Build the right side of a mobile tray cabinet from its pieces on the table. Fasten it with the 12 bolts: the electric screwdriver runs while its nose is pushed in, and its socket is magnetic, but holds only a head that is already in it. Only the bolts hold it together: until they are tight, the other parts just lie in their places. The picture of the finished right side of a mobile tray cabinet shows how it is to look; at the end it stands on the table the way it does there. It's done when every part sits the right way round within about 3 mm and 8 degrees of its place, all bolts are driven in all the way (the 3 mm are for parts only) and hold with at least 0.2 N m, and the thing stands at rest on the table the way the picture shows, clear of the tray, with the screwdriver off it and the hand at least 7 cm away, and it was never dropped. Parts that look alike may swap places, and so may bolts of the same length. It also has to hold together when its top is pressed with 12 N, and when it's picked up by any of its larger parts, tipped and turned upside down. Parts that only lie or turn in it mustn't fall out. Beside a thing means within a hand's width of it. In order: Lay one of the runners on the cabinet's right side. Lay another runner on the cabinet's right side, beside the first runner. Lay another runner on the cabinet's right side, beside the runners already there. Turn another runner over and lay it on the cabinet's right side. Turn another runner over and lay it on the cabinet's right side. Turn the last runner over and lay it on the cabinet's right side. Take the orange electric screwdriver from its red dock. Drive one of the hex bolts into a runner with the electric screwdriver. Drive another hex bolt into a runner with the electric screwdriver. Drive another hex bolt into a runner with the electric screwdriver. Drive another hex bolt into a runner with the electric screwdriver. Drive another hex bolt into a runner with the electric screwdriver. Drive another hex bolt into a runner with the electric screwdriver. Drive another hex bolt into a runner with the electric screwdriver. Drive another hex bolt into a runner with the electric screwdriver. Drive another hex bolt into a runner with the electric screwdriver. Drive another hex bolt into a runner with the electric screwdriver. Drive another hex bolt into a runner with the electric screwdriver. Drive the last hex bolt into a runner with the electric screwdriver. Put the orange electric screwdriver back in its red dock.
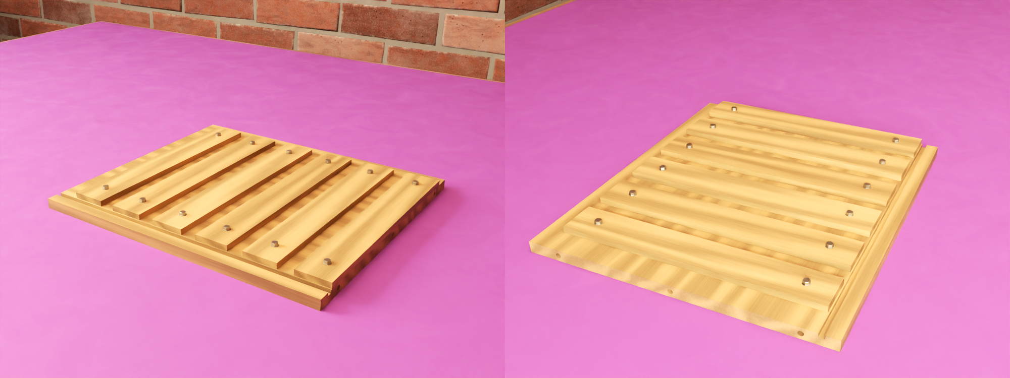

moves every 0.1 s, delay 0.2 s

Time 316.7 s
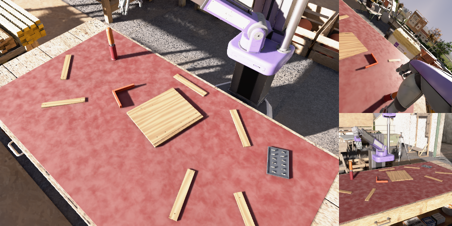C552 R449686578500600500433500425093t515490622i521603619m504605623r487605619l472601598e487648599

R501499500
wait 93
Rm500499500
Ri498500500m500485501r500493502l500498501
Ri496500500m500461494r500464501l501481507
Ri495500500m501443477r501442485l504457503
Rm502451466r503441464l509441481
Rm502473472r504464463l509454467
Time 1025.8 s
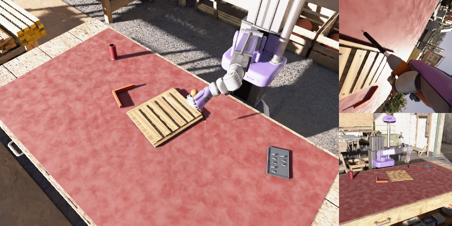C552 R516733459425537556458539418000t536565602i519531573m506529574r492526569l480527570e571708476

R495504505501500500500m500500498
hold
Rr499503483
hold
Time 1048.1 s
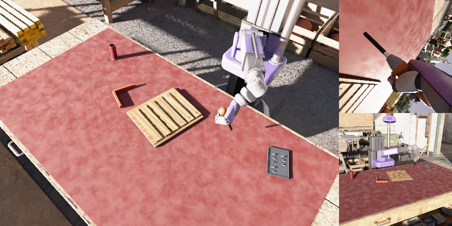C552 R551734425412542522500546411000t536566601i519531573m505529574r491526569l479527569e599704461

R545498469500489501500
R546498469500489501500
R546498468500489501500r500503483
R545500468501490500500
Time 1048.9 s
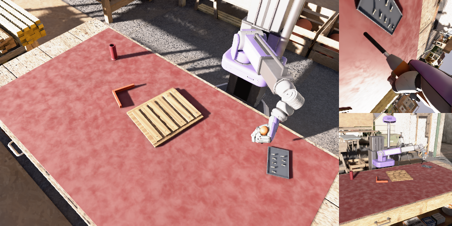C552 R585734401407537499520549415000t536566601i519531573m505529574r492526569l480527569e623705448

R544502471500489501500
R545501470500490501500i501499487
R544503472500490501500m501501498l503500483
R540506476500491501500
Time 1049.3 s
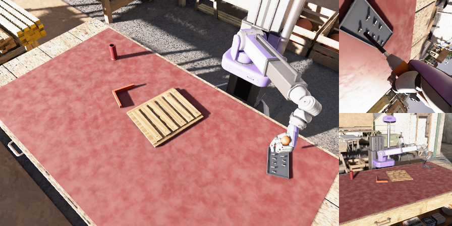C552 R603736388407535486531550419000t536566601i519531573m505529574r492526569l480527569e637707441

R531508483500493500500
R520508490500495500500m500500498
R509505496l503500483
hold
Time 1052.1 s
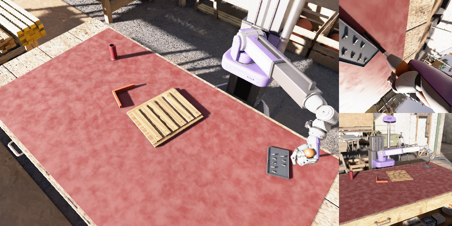C552 R622740377409533474540551424000t536566601i519531573m506529574r492526569l480527569e650710434

R497494508493501506500
R496492511490502508500m499500498
R497492513488502509500t498504498l504501483
R497492514487502510500
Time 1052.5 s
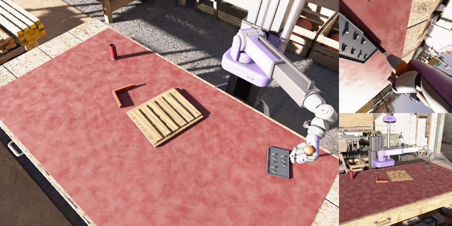C552 R620738380406522473535546419000t536566601i519531573m506529574r492526569l480527569e651714439

R498493513487502510500
R499494511489501509500l503500483
R500495509491501508500
R499498506495501505500i502499487
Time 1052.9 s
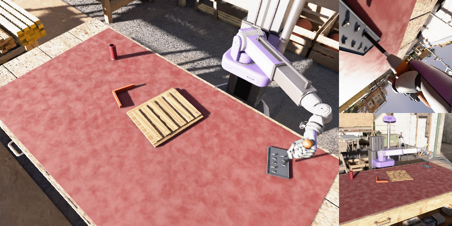C552 R619735384404507472528537411000t536565601i519531573m505529574r492526569l480527569e653720445

R498501502m501501498l503500483
R498501501499500500500
R498500501i501499487
R499499501
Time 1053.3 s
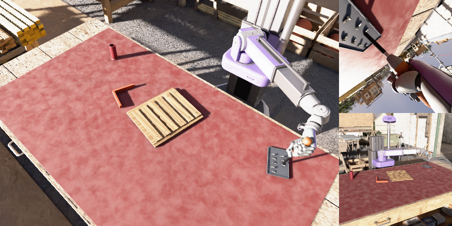C552 R619735385404499473525533409000t536565601i519531573m506529574r492526569l480527569e654725448

Rm500500498
Rt498505498
hold
Rl502500483
Rt498505497
hold
Rl503500483
R499499501m499499498
R499499500
R498499499
hold
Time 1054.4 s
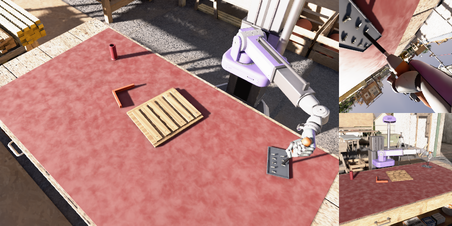C552 R619735385404499473526532409000t536565602i519531573m506529574r492526569l480527569e653725448

R499500500i500499487
R499500500
R499501500m501500498
hold
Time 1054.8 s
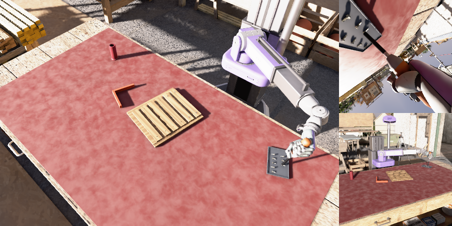C552 R618736385404499473526532409000t536565602i519531573m505529574r492526569l480527569e653726447

R499500501
Ri501499487
hold
hold
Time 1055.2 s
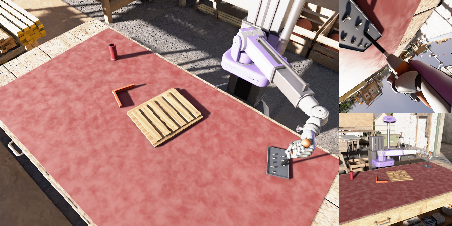C552 R618736384404499473526532409000t536565602i519531573m506529574r492526569l480527569e653726447

hold
hold
Rr499503483
hold
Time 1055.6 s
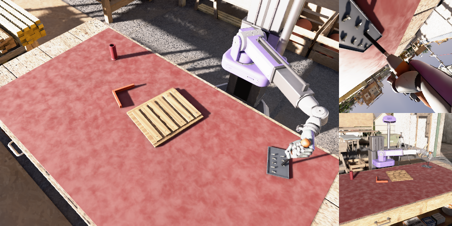C552 R618736384404499473526532409000t536565602i519531573m506529574r492526569l480527569e653726447

Rt498505496
R500499501
Rt498505497m499500498
R500498502r500503483
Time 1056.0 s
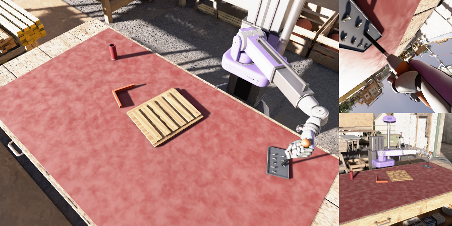C552 R618736384404499473526532409000t536566601i519531574m506529574r491526569l480527569e653726447

hold
R500499501500497500500l504501483
R501499499500494500500
R501498497
R499498495500500499500m501500498l503500483
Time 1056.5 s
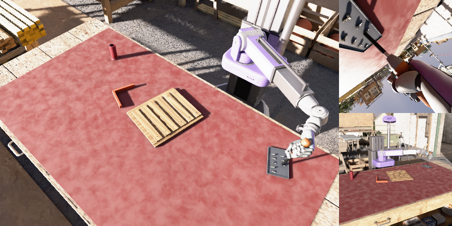C552 R618736384404499470528532409000t536566601i519531573m505529574r492526569l480527569e652726448

R498498494500503500500
R498499493500503500500t498504498
R499499493500503500500
R499499493500504499500m500501498
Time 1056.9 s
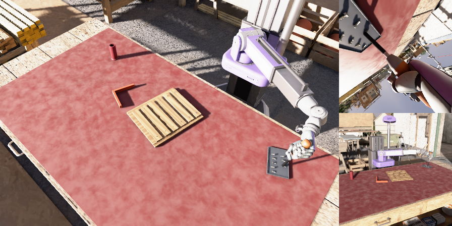C552 R618736382405499470528532410000t536566601i519531573m506529574r492526569l480527569e652726447

R498499493500504499500
R498499493500503499500
R498499494500503500500m500500498r500503483
R499499494500503500500
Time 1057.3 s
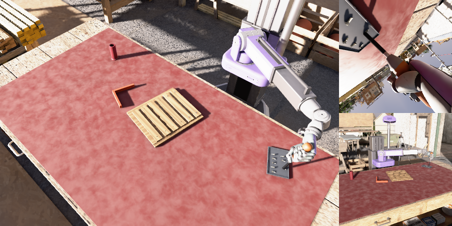C552 R618736379403499474524533409000t536565602i519531573m506529574r492526569l480527569e653726442

R499499493500504500500l502500483
R498499493499504500500
R498498493499504500500
R498499494499503499500l503500483
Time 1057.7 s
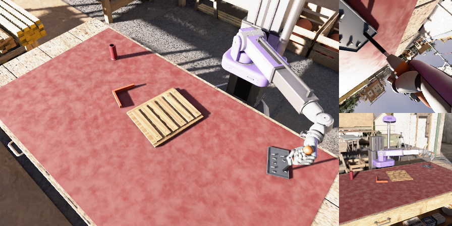C552 R617736377402499479520533408000t536565602i519531573m506529574r492526569l480527569e654726437

R499499493500503499500
R498499493500503500500
R498498495500504500500
R498499497499505500500m500499498
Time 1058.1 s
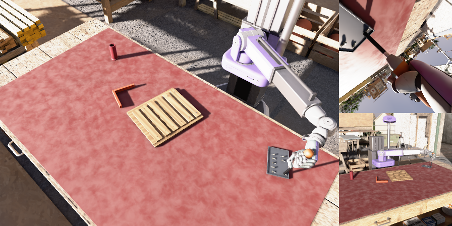C552 R617736374401499483516533407000t536565602i519531573m506529574r492526569l480527569e655726432

R498499498499506500500
R499498499500506500500
R499498500500506499500
R500499500499506500500
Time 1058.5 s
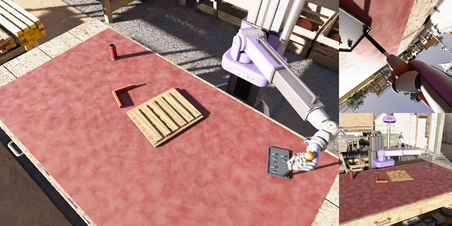C552 R616736372401499490509532406000t536565602i519531573m506529574r492526569l480527569e657726427

R501499500499505500500
R502498500
R502498500
R502499500l503500483
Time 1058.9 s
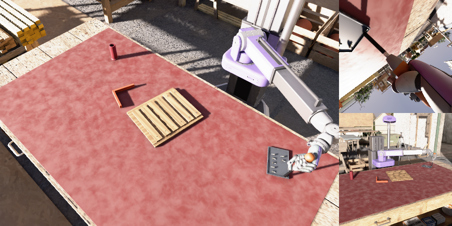C552 R616736372400499497502533406000t536565602i519531573m506529574r492526569l480527569e659726424

hold
Rm500500498
Rt497505497
hold
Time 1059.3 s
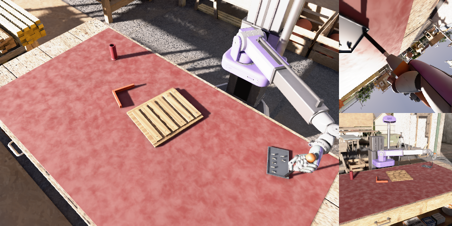C552 R617736372400499498502533406000t536565602i519531573m506529574r492526569l480527569e660725423

hold
Ri502499487
hold
hold
